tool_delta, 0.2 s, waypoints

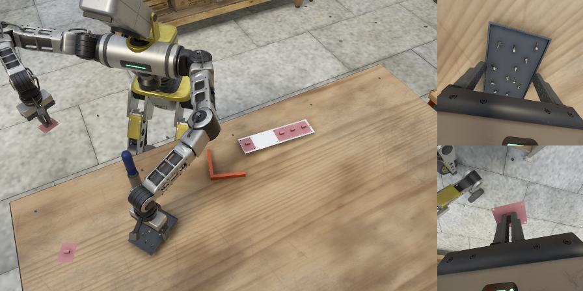R -638 993 849, 0 100 0, -62 0 -79, 7. L -211 1084 469, 0 100 0, -86 0 51, 96. Base. Camera 1876, 0 80 60, 100 0 0

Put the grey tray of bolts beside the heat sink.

R500500500500500500493 L493501471500500500490 B500500500
